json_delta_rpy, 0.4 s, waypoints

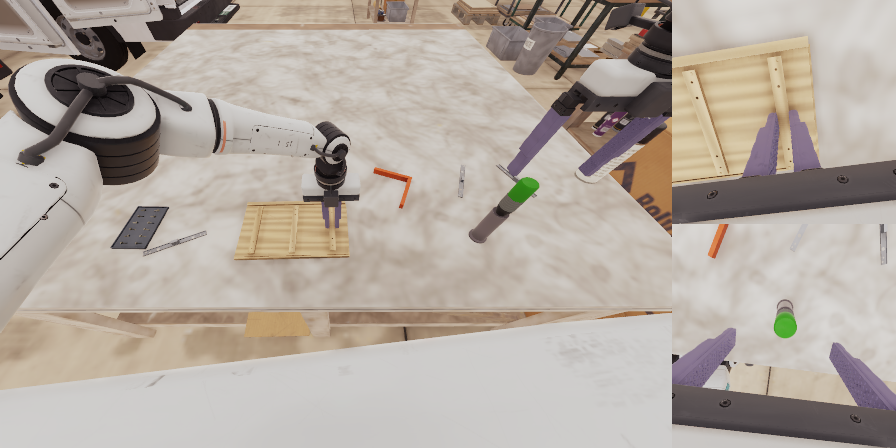R 423 -446 266, 0 0 -100, -11 -99 0, 128. L 501 -35 34, 0 0 -100, -8 -100 0, 15. Base. Camera 141 -8 552, 56 -6 -82, -11 -99 0

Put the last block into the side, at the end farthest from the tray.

{"right": {"position": {"x": -0.9, "y": 0.2, "z": 0.9}, "rotation": {"roll": 0.2, "pitch": 0.0, "yaw": 0.1}}, "left": {"position": {"x": 0.0, "y": 0.0, "z": -4.0}, "rotation": {"roll": -0.2, "pitch": 0.2, "yaw": 0.0}, "grip": 0.00}}
